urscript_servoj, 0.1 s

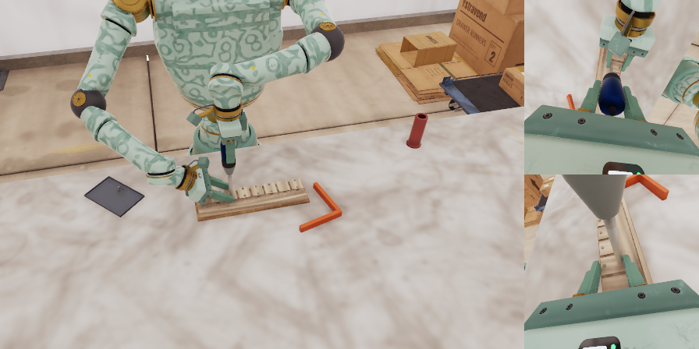R joints 49 35 -67 81 121 -57 120, 473 -60 793, -1 81 -59, 100 1 0, 40. L joints 94 2 -92 76 120 -104 18, 487 -52 952, 0 -2 -100, -100 -1 0, 37. Torso joints 318. Base. Camera 1365 -165 1711, -71 16 -69, 22 98 0
servoj([0.8475, 0.6092, -1.1619, 1.4219, 2.1049, -0.9920, 2.1026]) # right
rq_move(162) # right
servoj([1.6416, 0.0315, -1.6011, 1.3298, 2.0861, -1.8153, 0.3071]) # left
rq_move(169) # left
set_torso([0.318])
set_base([0.000, 0.000, 0.0000])

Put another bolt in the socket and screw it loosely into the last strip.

servoj([0.8455, 0.6097, -1.1608, 1.4205, 2.1067, -0.9923, 2.0993]) # right
rq_move(254) # right
servoj([1.6655, 0.0324, -1.5944, 1.3330, 2.1187, -1.8348, 0.3171]) # left
rq_move(192) # left
set_base([0.000, 0.000, 0.0001])
